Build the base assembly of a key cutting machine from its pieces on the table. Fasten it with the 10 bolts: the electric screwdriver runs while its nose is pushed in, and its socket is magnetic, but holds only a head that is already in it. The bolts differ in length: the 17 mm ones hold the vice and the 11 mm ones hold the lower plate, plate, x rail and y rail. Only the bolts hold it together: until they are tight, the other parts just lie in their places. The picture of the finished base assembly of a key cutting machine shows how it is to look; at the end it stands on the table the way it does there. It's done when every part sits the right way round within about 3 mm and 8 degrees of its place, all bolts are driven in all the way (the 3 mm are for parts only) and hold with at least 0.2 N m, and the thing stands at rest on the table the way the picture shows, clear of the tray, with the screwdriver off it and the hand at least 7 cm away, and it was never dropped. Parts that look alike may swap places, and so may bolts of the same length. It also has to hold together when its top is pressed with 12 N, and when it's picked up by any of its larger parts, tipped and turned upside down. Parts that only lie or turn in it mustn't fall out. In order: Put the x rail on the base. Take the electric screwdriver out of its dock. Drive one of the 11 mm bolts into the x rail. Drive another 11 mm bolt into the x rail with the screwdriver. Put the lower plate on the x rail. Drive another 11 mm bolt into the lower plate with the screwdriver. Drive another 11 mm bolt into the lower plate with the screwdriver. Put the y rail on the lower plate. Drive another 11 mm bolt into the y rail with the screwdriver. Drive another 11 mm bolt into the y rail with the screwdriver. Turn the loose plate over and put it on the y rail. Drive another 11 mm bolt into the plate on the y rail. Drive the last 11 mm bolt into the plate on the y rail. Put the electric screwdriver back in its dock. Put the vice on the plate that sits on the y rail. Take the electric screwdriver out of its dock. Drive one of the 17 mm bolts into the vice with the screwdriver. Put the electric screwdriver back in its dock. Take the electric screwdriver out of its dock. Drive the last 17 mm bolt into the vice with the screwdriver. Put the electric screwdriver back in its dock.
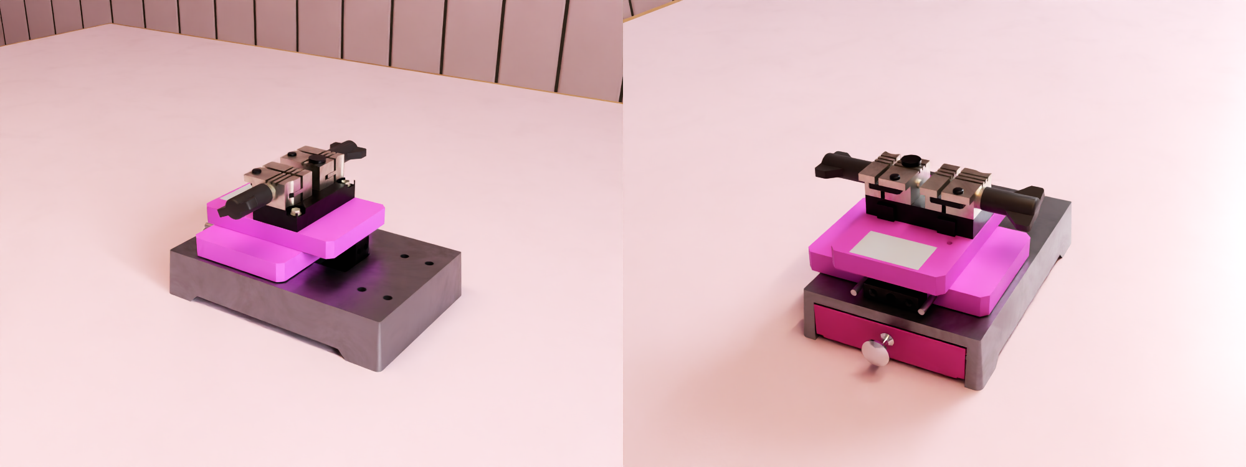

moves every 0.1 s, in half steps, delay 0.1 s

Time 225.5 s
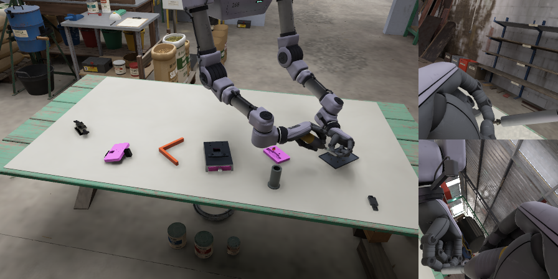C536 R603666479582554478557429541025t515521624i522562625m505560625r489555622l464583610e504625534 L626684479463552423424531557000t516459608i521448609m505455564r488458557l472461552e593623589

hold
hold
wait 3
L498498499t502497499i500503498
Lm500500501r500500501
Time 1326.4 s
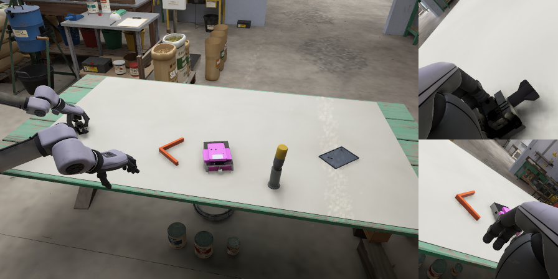C536 R428666428509599514551483584066t514506624i524587625m505587625r486588622l463587610e336622377 L345703555500600499423499436030t515476624i522432625m505430625r488458556l472461552e262619506

L504430499l500499499
L502426500
L500432500
L500446500
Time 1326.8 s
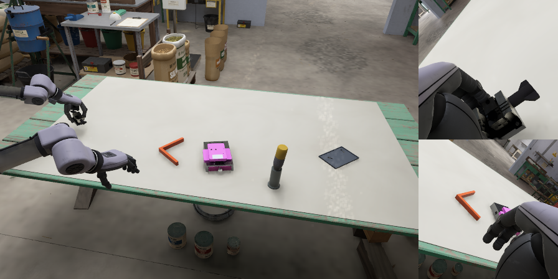C536 R428666428509599514551483584066t514506624i524587625m505587625r486588622l463587610e336622377 L345689555500600499423499436030t515476624i522432625m505431625r488457555l472460551e258617505

L500464500
L500480500
hold
hold
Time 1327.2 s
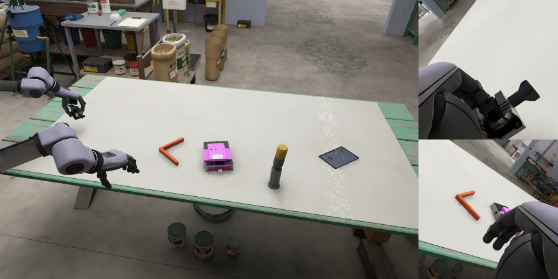C536 R428666428509599514551483584066t514506624i524587625m505587625r486588622l463587610e336622377 L345682555500600499423499436030t515477624i522432625m505431625r488457555l472460551e256616504

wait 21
Lt504471490
hold
hold
hold
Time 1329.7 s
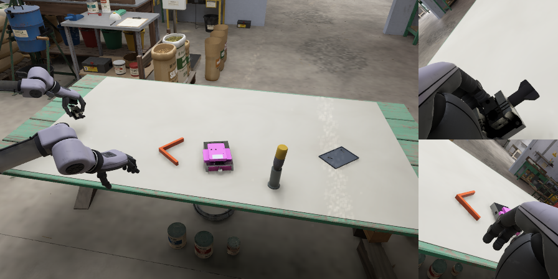C536 R428666429509599514551483584066t514506624i524587625m505587625r486588622l463587610e336622377 L345682555500600499423499436030t515476624i522432625m505431625r488457555l472460551e256616504

Lt503472491
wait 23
Lt502472490
hold
Lt502472491
hold
